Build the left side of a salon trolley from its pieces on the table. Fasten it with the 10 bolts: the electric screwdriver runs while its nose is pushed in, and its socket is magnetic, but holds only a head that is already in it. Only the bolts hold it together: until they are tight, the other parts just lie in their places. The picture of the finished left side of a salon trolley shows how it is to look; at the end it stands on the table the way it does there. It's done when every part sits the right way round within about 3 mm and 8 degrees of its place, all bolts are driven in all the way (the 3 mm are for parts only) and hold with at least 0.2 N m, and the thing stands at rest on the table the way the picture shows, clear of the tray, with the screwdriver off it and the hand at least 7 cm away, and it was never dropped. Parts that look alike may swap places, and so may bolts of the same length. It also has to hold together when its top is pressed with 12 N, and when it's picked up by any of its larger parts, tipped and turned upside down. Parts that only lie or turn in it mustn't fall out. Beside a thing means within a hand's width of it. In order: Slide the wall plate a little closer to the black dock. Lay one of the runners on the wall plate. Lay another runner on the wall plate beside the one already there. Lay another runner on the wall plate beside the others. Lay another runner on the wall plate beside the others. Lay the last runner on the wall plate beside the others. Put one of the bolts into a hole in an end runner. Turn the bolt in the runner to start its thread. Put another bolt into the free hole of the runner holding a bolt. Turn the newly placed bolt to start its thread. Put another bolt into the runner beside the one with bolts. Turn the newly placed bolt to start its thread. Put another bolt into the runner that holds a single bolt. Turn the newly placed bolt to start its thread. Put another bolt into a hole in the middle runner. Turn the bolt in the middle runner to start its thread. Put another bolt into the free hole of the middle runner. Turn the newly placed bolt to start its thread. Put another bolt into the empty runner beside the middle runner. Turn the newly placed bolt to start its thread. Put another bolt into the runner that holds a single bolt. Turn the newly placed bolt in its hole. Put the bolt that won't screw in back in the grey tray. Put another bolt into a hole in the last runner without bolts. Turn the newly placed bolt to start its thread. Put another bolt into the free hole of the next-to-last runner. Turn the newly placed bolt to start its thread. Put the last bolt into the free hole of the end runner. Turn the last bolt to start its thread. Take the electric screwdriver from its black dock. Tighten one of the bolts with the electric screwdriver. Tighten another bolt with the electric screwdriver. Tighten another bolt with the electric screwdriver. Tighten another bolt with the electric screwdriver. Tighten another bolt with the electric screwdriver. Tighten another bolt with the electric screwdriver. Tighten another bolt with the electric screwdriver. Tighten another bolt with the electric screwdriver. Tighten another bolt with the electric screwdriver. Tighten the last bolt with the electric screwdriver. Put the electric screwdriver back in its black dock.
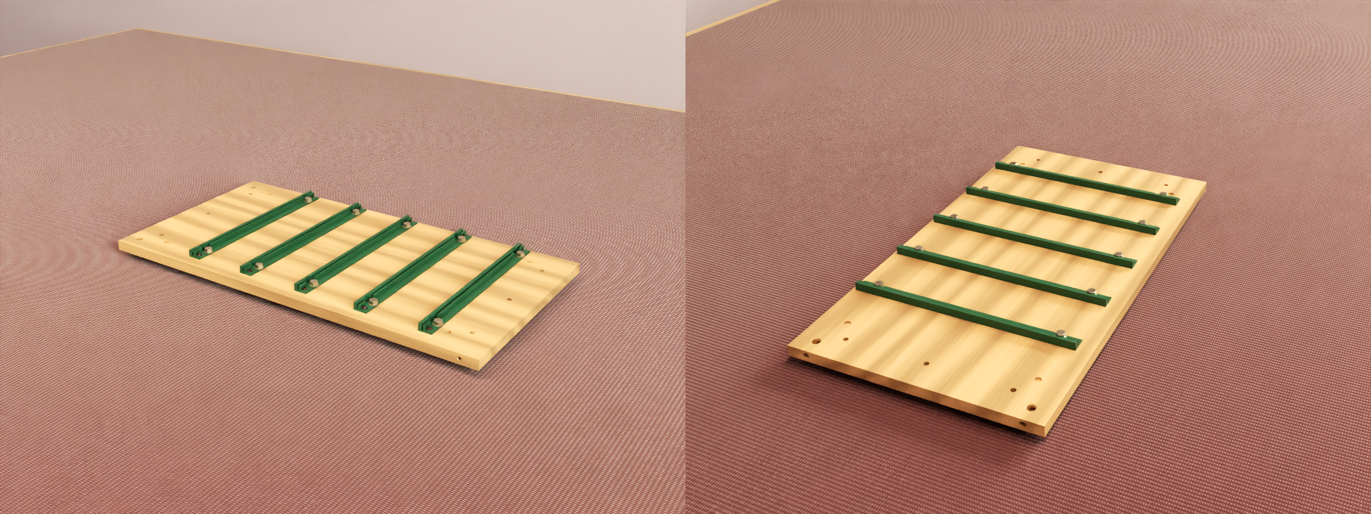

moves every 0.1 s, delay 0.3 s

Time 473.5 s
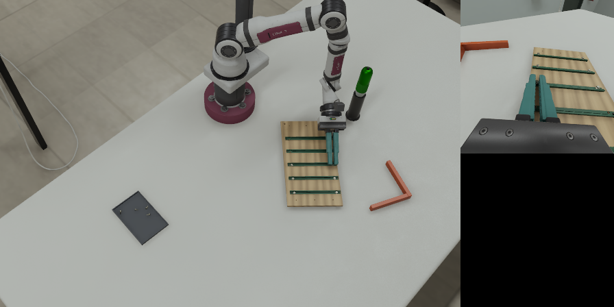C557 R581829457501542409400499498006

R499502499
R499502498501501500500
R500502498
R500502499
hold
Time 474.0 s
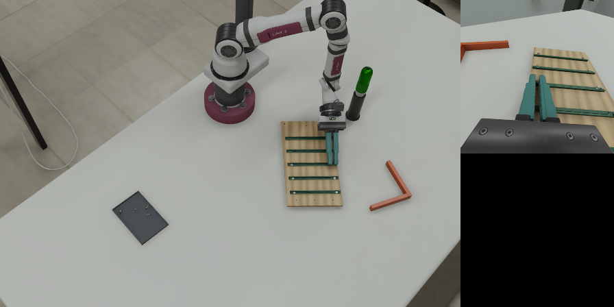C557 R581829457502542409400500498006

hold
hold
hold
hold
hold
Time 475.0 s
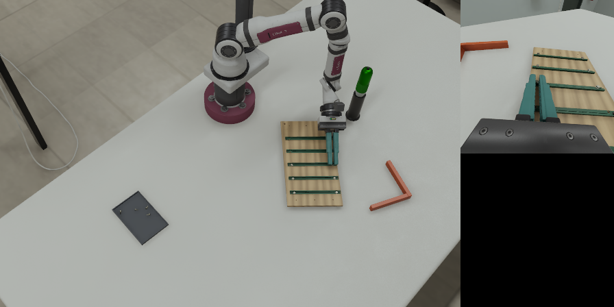C557 R581829457501542409400500499006

hold
hold
hold
hold
hold
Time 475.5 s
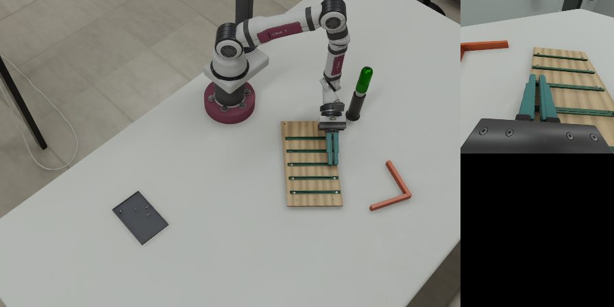C557 R581829457501542409400500499006

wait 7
R500501499
hold
hold
hold
R501502499
R501502500
hold
R500502500501499500500
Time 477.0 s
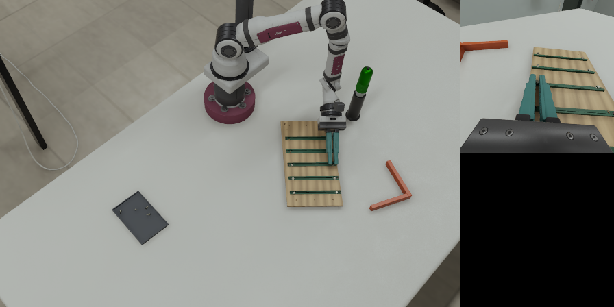C557 R581829457501542409400500499006

hold
R499502499
hold
R500502498
R500502499
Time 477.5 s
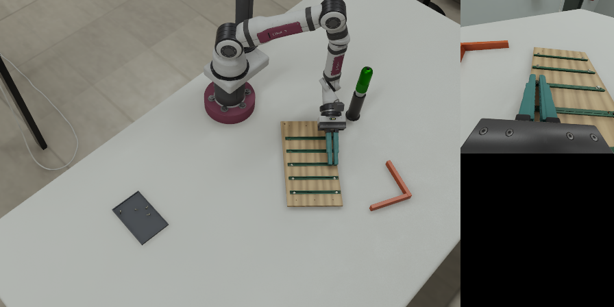C557 R581829457502542409400500498006

hold
hold
hold
hold
hold
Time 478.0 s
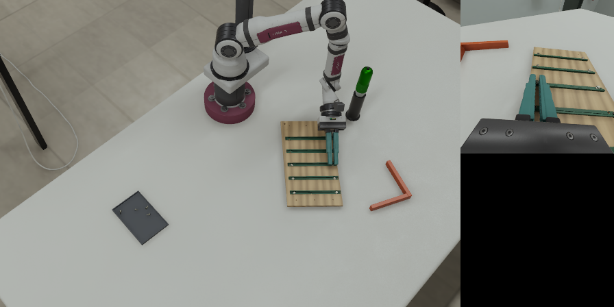C557 R581829457501542409400500498006

hold
hold
hold
hold
hold
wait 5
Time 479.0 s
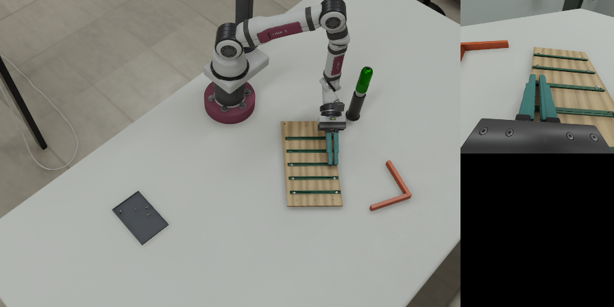C557 R581829457501542409400500498006

hold
hold
hold
hold
hold
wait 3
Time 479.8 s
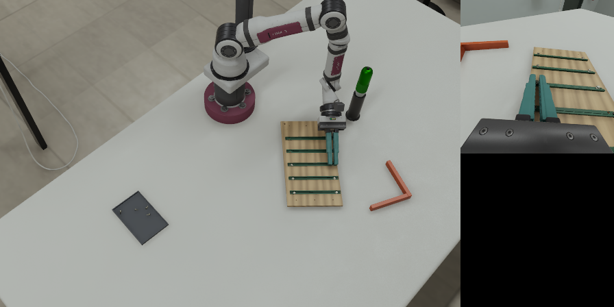C557 R581829457501542409400500498006

hold
hold
hold
R500502500501500500515
R500502500501500500507
hold
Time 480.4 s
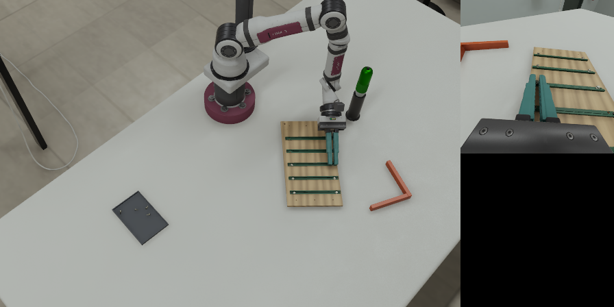C557 R581829457501542409400500498006

R500502499500500500500
R501501500
R500499500
R500494500501500500500
R499485500503499500500
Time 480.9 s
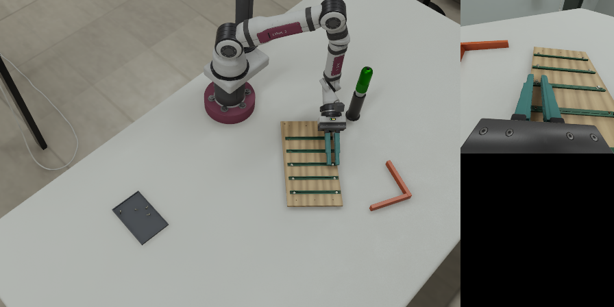C557 R581830457501542409400500498013

R499477501507497501500
R500470501512495501500
R500467502516493501500
R499466502520491503500
R498469502523490504500
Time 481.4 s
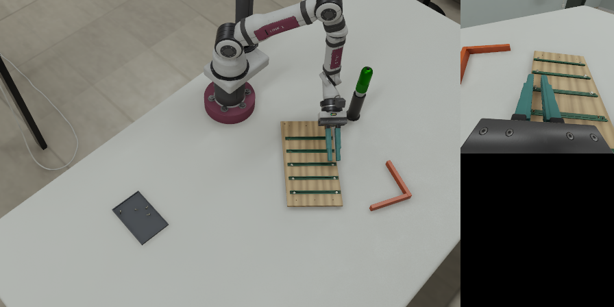C557 R581821457505551414400499494013

R498476502524490505500
R499486503524489506487
R499500503524489506500
R499513503524489507500
R500522502523489508500
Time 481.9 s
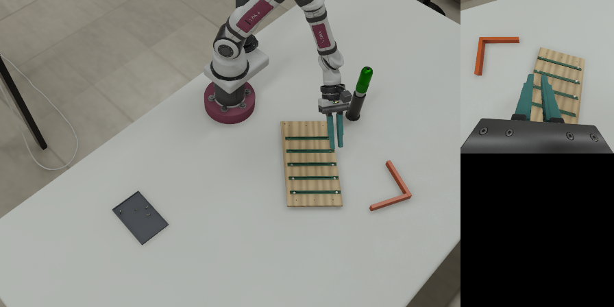C557 R580807459513581443403499476013

R500527503522489509500
R499530503522489509500
R499529504520490508500
R500525504515492506500
R500519503511494505500
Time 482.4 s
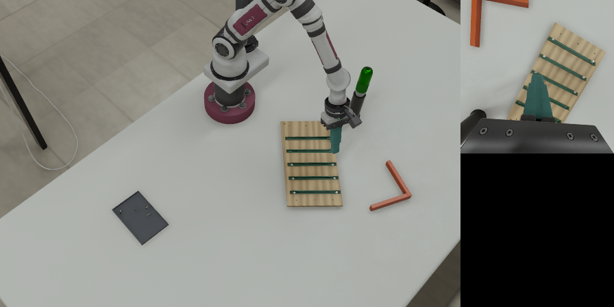C557 R580818459507598482410499457000

R500512501506496503500
R500506500502498501500
hold
R500500500500500500500
hold
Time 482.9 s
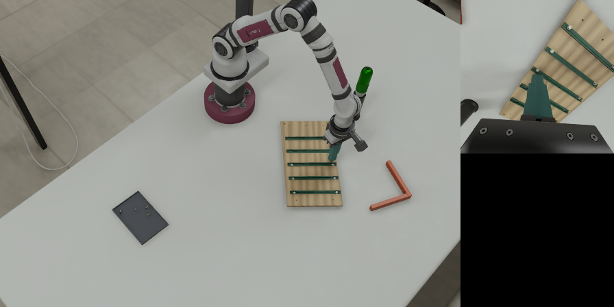C557 R580827460501600500414500449000

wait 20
R501502499
R502504497
R503506495
R503506495
R502505496
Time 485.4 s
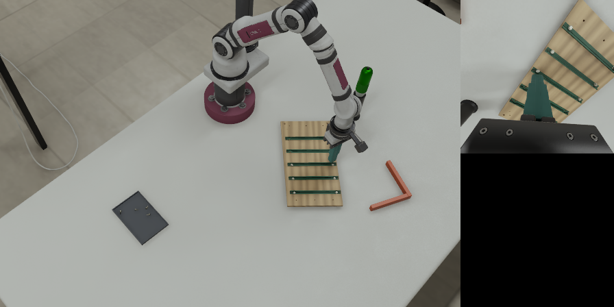C557 R581828460500600500414500449000

R502504497
R501503498
R500502499
R500502500
hold
